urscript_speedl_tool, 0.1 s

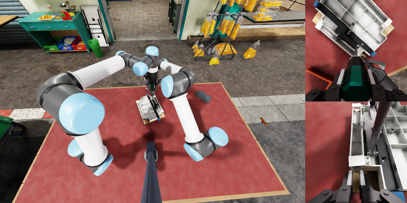R 5 817 644, 29 64 -71, -92 0 -38, 9. L 0 613 580, 1 100 -2, -90 1 44, 33. Camera 852, 0 83 56, 100 0 0

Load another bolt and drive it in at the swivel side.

speedl(in_tool([-0.016, 0.000, 0.016, 0.00, 0.00, 0.00]), a=5) # right
rq_move(226) # right
speedl(in_tool([0.000, -0.001, 0.000, 0.00, 0.00, 0.00]), a=5) # left
rq_move(254) # left
